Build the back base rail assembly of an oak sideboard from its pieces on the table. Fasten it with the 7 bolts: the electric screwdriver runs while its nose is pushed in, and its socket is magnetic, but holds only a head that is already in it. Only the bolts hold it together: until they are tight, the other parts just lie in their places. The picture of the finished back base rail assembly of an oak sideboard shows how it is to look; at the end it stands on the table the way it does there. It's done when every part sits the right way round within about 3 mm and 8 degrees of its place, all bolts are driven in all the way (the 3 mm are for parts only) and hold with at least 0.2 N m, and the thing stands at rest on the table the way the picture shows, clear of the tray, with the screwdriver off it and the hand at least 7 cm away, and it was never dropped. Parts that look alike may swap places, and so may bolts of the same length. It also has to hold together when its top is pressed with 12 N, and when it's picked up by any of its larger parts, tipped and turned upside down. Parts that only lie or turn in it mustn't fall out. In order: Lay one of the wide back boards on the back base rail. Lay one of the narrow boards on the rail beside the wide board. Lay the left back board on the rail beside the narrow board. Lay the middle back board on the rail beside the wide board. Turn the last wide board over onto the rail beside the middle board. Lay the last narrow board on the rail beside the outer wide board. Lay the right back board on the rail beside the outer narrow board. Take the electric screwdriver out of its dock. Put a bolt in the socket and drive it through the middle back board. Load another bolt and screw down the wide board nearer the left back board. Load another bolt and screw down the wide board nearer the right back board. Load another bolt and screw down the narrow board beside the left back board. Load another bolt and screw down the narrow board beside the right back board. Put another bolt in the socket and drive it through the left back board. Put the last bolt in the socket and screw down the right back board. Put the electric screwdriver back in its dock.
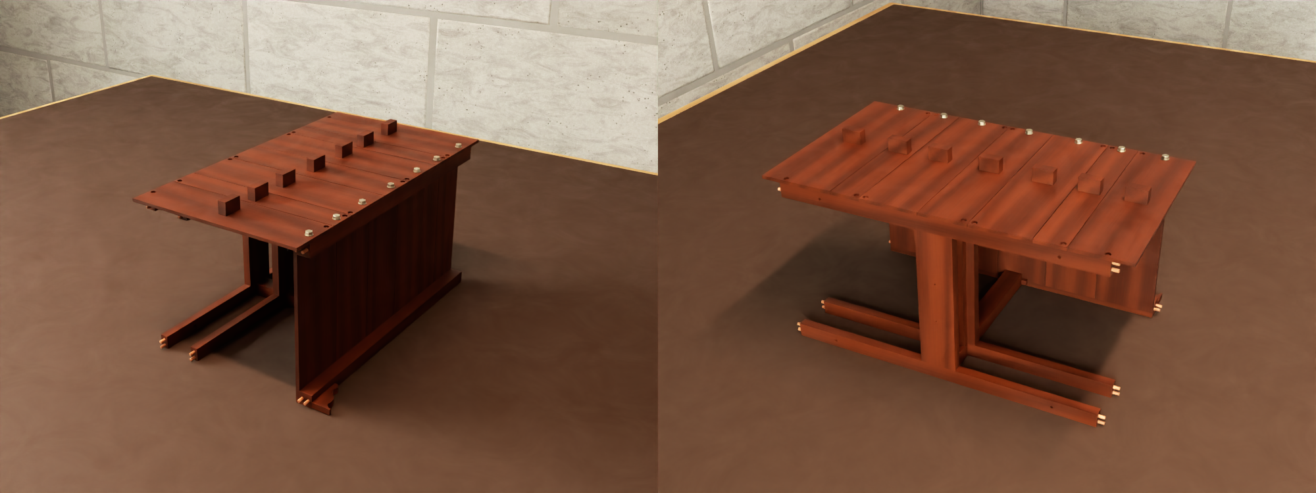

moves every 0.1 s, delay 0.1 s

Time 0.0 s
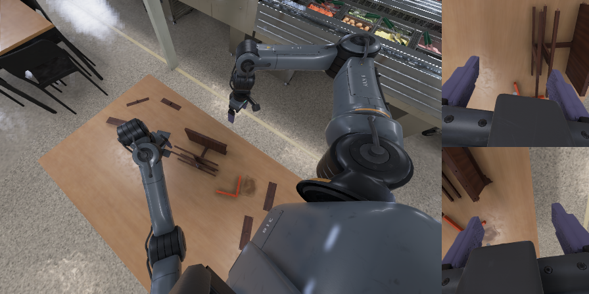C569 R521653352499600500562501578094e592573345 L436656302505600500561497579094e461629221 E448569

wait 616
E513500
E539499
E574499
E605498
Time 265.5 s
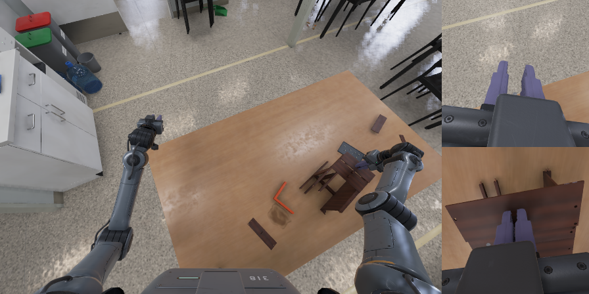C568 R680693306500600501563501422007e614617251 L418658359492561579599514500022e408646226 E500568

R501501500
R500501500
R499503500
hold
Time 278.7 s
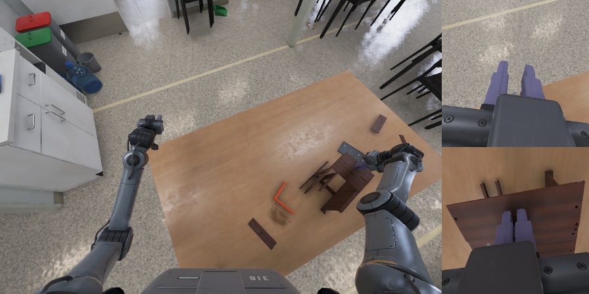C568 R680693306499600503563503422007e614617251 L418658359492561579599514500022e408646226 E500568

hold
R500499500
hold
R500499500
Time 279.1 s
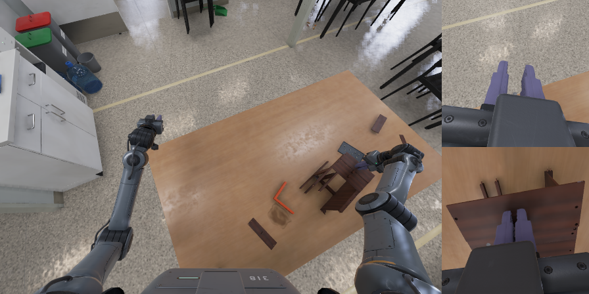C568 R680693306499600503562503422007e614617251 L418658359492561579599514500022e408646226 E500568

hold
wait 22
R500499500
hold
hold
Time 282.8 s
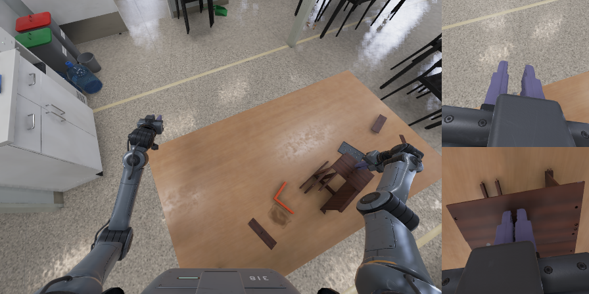C568 R680694306499600503562503422007e614616251 L418658359492561579599514500022e408646226 E500568

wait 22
R500502500
hold
hold
hold
R500503501
hold
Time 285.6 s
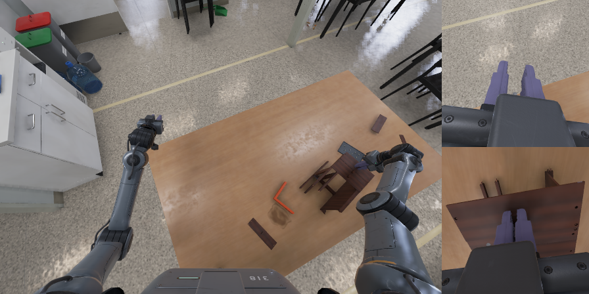C568 R680694306499600503562503422007e615616252 L418658359492561579599514500022e408646226 E500568

R500503500
hold
hold
hold
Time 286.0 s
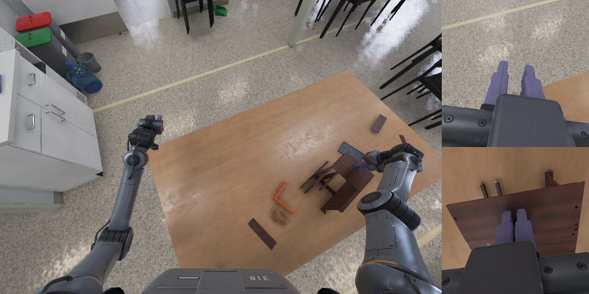C568 R681694306499600503562503422007e615616252 L418658359492561579599514500022e408646226 E500568

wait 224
R499503500500499500515
hold
hold
hold
hold
hold
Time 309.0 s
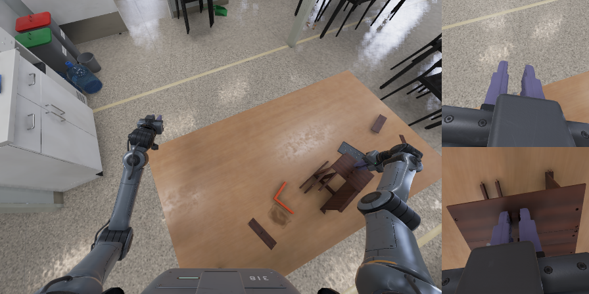C568 R680695306499600503563503422022e615616252 L418658359492561579599514500022e408646226 E500568

hold
R500498500
R500494500
R499488499
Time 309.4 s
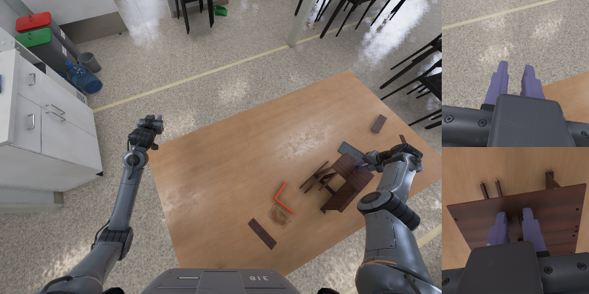C568 R680693307499600503563503422022e614616251 L418658359492561579599514500022e408646226 E500568

R499483497501498499500
R498481494502494498500
R497483493502491497500
R497488491502489496500
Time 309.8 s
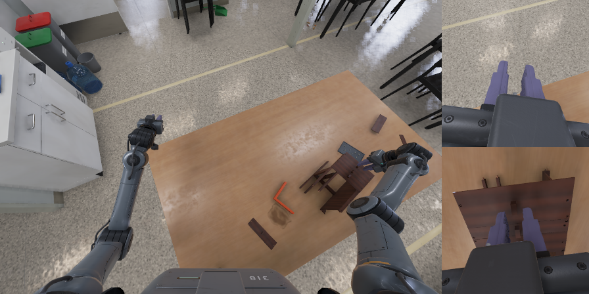C568 R680686304501600505568503426022e611623248 L418658359492561579599514500022e408646226 E500568

R496492490503487495500
R495495487503486494500
R494497486502486493500e486518482
R493498485502485493500
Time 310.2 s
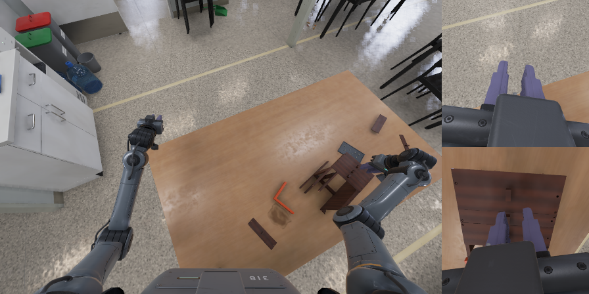C568 R677683298509599510582498443022e603633240 L418658359492561579599514500022e408646226 E500568

R494498485502485493500
R493498483501485493500
R493497482501485493500
R493497481500485493500
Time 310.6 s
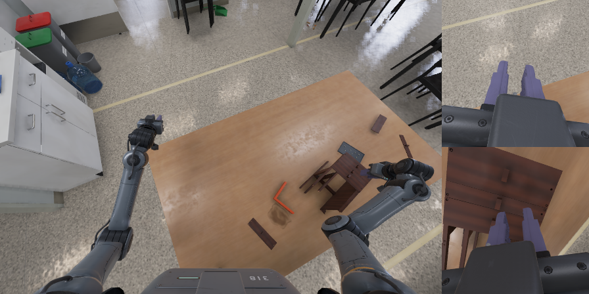C568 R674682291517597515592490461022e597639234 L418659359492561579599514500022e408646226 E500568

R493497481499485493500
R493496480499485492500
R492496480499485492500
R491496480498485492500
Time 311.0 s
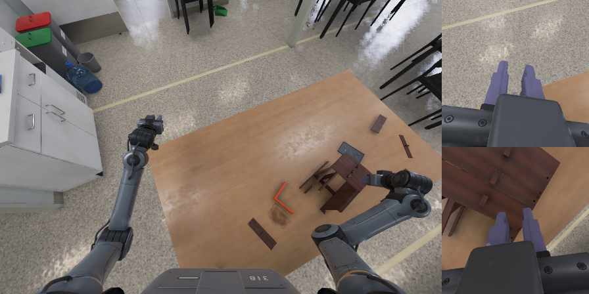C568 R671681280525595519596477486022e588646225 L418659359492561579599514500022e408646226 E500568

R492496479497486492500
R493496479497486492500
R493497480496486492500
R492497480496487492500
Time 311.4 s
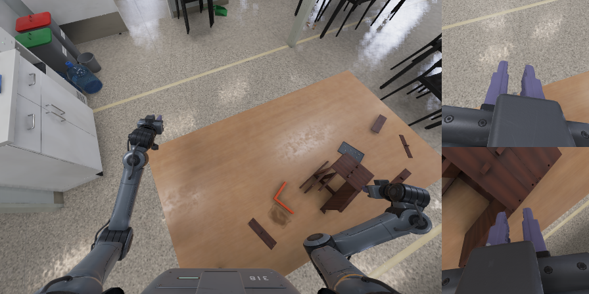C568 R668679272532592521594466505022e583648220 L418659359492561579599514500022e408646226 E500568

R493497480495487492500
R493498480495488492500
R492498480495488492500
R491498481494488493500
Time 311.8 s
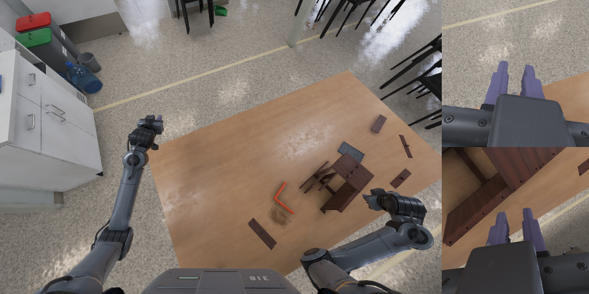C568 R665678262540589521586456526022e579650208 L418659359492561579599514500022e408646226 E500568

R492498483494489494500
R495498488496492495500
R497500492498495496500
R499500495499497498500
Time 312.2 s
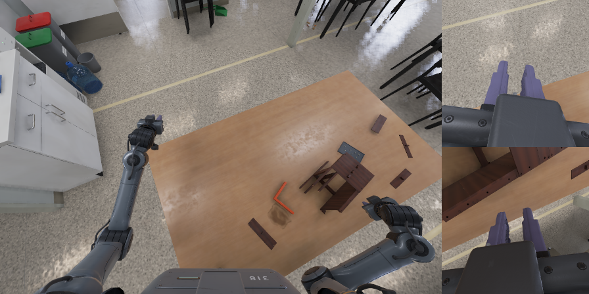C568 R662678255545587521576451542022e577648193 L418659359492561579599514500022e408646226 E500568

hold
R500500501
hold
hold
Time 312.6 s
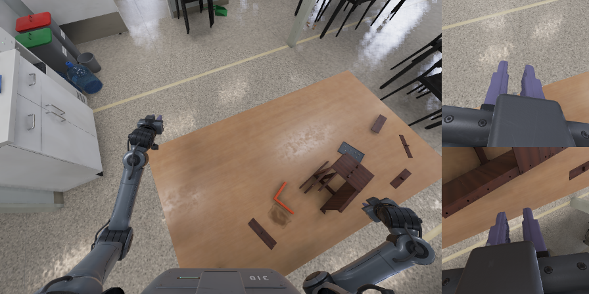C568 R662677255545587521576451543022e577648192 L418659359492561579599514500022e408646226 E500568

hold
hold
R500497500e503497499 L500497500
R500490500e503490499 L500490500e500491500
R500482500e501482500 L500482500e500482500
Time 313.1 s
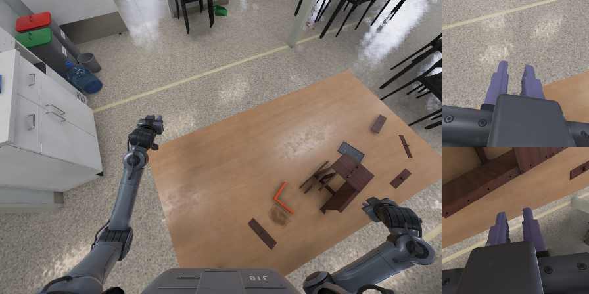C568 R662677255545587521576451543022e577648192 L418658359492561579599514500022e408646226 E500568

R500478500e500476500 L500477500e500476500
R500477500e500475499 L500478500e500476500
R500481500e500479499 L500482500e500479500
R500488500e500486499 L500488500
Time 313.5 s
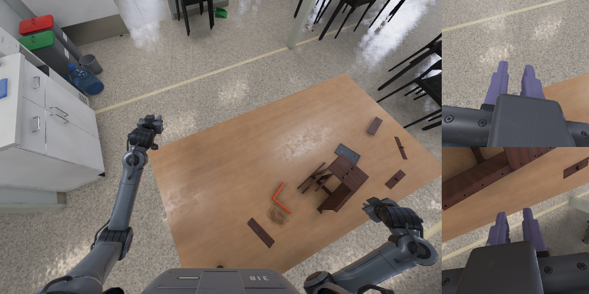C568 R666675247545587520576450542022e581644185 L423656354493561579599514499022e412642222 E500568

L500496500
hold
hold
hold
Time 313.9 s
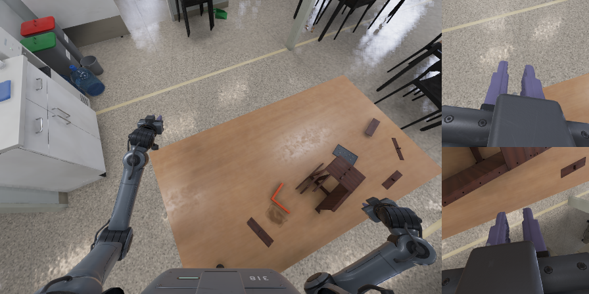C568 R663677252545587520576451542022e578648190 L420659359493561579599514499022e408646226 E500568

hold
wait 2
B500498500
B501493501
B503485502
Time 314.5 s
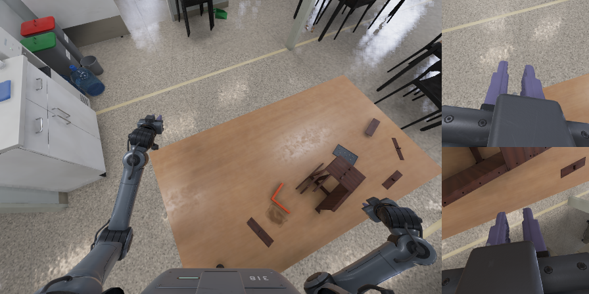C568 R663677252545587520576451542022e578648190 L420658359493561579599514499022e408646226 E500568

B504476502
B505468503
B507460504
B508454505
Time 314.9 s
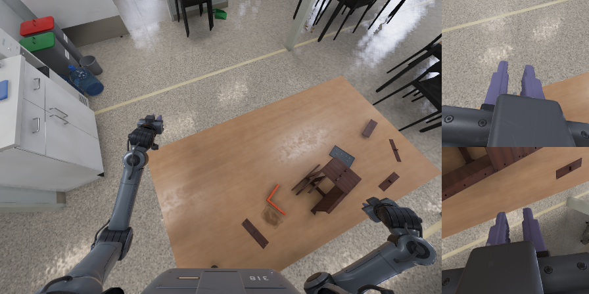C568 R668675256545587521575451543022e587645193 L424656358491561579599514500022e417644226 E500568

B509449506
B509444506
B510439506
B511435507
